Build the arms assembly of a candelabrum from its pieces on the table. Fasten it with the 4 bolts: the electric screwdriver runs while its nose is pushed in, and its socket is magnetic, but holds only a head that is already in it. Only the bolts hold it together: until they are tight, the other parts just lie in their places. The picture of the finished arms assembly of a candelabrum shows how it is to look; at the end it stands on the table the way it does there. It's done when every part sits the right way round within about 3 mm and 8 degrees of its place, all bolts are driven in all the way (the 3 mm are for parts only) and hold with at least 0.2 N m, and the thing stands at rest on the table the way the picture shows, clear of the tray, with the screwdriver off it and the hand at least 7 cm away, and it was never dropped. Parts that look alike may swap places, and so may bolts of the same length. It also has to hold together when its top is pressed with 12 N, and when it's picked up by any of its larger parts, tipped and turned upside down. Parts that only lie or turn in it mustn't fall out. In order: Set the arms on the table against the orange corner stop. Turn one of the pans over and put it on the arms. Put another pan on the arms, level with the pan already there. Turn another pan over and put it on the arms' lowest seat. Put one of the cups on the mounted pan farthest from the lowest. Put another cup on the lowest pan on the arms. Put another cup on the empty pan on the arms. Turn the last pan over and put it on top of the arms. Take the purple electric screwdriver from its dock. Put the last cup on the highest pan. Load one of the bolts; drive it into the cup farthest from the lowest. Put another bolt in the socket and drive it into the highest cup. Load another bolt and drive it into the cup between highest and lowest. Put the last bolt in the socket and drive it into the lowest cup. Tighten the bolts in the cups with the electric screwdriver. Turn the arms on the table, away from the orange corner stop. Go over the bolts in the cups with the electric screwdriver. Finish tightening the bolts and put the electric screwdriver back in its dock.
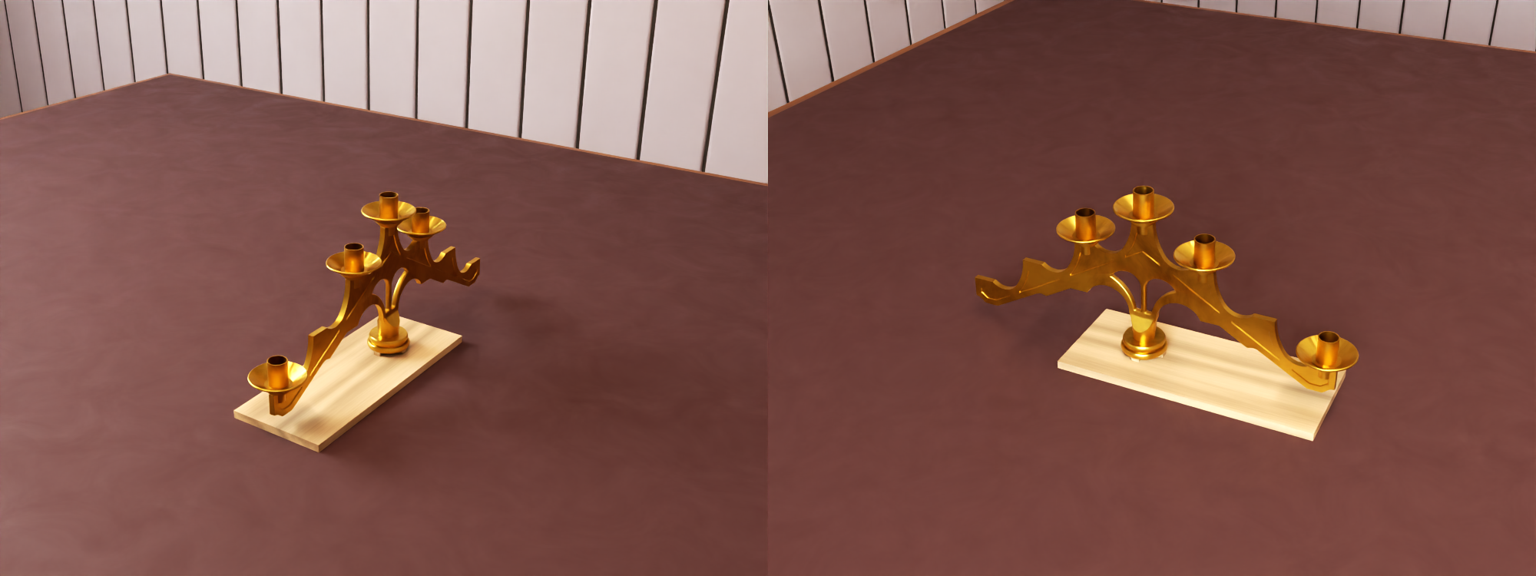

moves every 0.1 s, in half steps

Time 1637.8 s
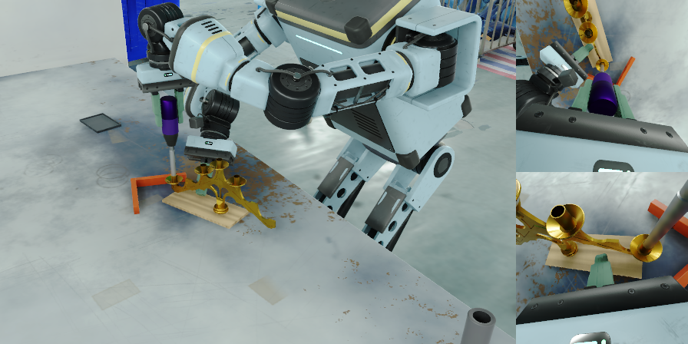C529 R467670526481570432404501528000e455643637 L451629532501600499408500461036e515600500

hold
hold
hold
hold
hold
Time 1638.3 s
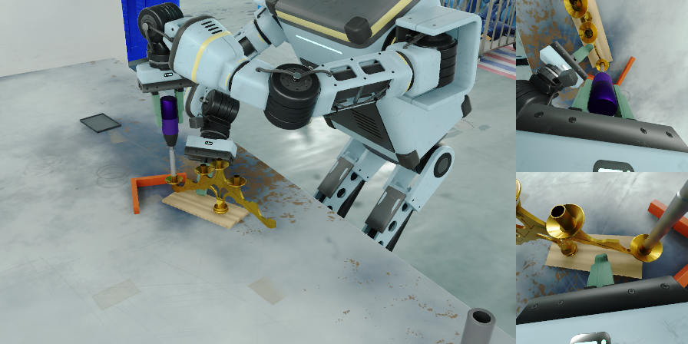C529 R467670526481570432404501528000e455643637 L451629532501600499408500461036e515600500

hold
hold
hold
hold
hold
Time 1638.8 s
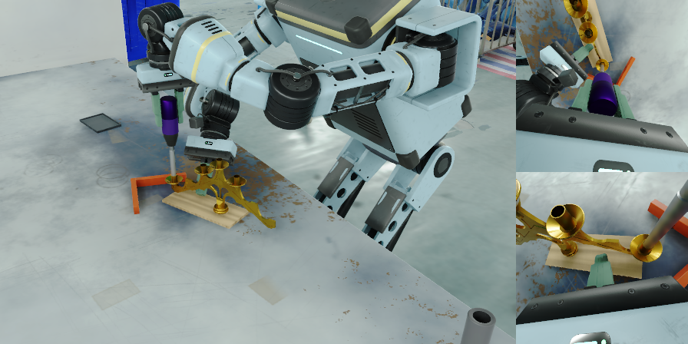C529 R467670526481570432404501528000e455643637 L451629532501600499408500461036e515600500

hold
hold
hold
hold
hold
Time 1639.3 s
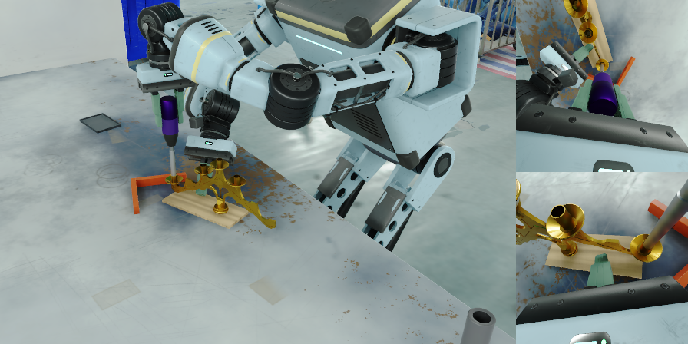C529 R467670526481570432404501528000e455643637 L451629532501600499408500461036e515600500

hold
hold
hold
hold
hold
